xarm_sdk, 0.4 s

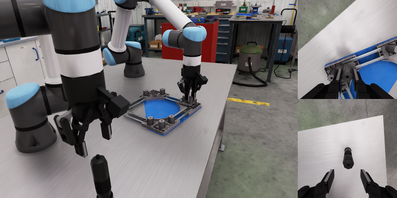R 520 -599 1012, 0 0 -100, -18 -98 0, 62. L 566 19 849, 0 -1 -100, -62 -78 0, 25. Camera 791 -895 1283, -39 81 -43, 91 41 -4
right.set_servo_cartesian([519.8, -598.8, 1012.2, -180.0, 0.1, -10.2])
right.set_gripper_position(613)
left.set_servo_cartesian([566.1, 19.1, 849.0, 179.7, -0.3, -38.4])
left.set_gripper_position(252)

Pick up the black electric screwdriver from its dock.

right.set_servo_cartesian([519.7, -599.0, 1012.2, -179.9, 0.0, -10.4])
left.set_servo_cartesian([566.3, 17.1, 827.2, 179.7, -0.6, -38.7])
left.set_gripper_position(140)
